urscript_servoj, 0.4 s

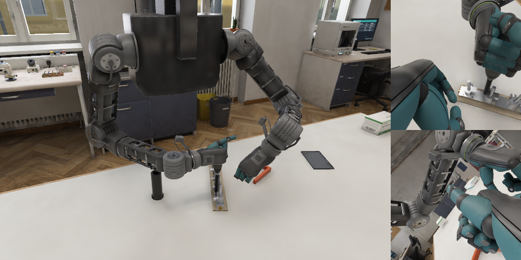R joints -18 12 -30 115 89 -60 0, 216 105 211, -64 77 -4, 77 64 4, 0, tips 64 96 80, 22 33 65, 5 30 59, -11 30 63. L joints 23 40 -42 114 73 -89 -17, 338 121 145, -42 15 -89, -20 95 25, 1, tips 17 -35 106, 18 -58 108, 6 -43 74, -10 -40 66. Torso joints 414. Base. Camera 903 -335 685, -80 37 -46, 42 91 1
servoj([-0.3217, 0.2115, -0.5314, 1.9984, 1.5520, -1.0557, -0.0059]) # right
rq_move(255) # right
set_thumb([0.064, 0.096, 0.080]) # right
set_index([0.022, 0.033, 0.065]) # right
set_middle([0.005, 0.030, 0.059]) # right
set_ring([-0.011, 0.030, 0.063]) # right
servoj([0.3989, 0.6951, -0.7336, 1.9890, 1.2725, -1.5457, -0.3030]) # left
rq_move(254) # left
set_thumb([0.017, -0.035, 0.106]) # left
set_index([0.018, -0.058, 0.108]) # left
set_middle([0.006, -0.043, 0.074]) # left
set_ring([-0.010, -0.040, 0.066]) # left
set_torso([0.414])
set_base([0.000, 0.000, 0.0000])

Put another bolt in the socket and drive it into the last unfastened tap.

servoj([-0.3186, 0.2142, -0.5299, 1.9984, 1.5593, -1.0642, 0.0061]) # right
set_thumb([0.063, 0.096, 0.080]) # right
set_index([0.022, 0.036, 0.062]) # right
set_middle([0.005, 0.035, 0.057]) # right
set_ring([-0.012, 0.034, 0.057]) # right
rq_move(253) # left
set_middle([0.007, -0.043, 0.074]) # left
